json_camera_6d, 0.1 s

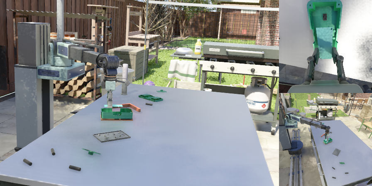R -161 62 1807, -5 98 22, 15 22 -96, 38. Base. Camera 555, 5 -97 -23
{"arm": {"position": [-0.161, 0.062, 1.807], "rotation": [0.987, 0.010, 0.161, 0.155, 0.221, -0.963], "gripper": 0.038}, "base": [0.000, 0.000, 0.000]}

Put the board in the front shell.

{"arm": {"position": [-0.163, 0.072, 1.809], "rotation": [0.988, 0.014, 0.153, 0.146, 0.220, -0.965], "gripper": 0.028}, "base": [0.000, 0.000, 0.000]}
